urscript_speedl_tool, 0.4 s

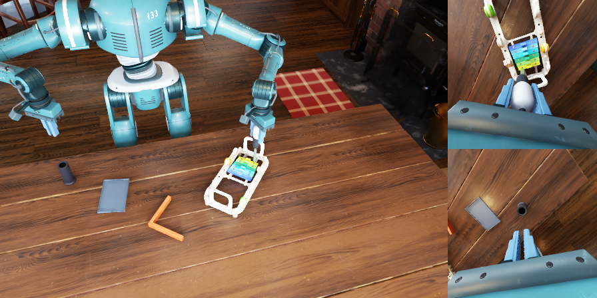R -555 831 863, 0 100 0, -95 0 32, 8. L 141 891 919, 0 100 0, -55 0 84, 34. Base. Camera 1074, 2 72 69, 100 -2 0

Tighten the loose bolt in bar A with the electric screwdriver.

speedl(in_tool([0.000, 0.000, 0.000, 0.00, 0.00, 0.00]), a=5) # right
rq_move(234) # right
speedl(in_tool([-0.002, -0.003, 0.026, 0.00, 0.00, 0.00]), a=5) # left
rq_move(255) # left
set_base([0.000, 0.000, 0.000])
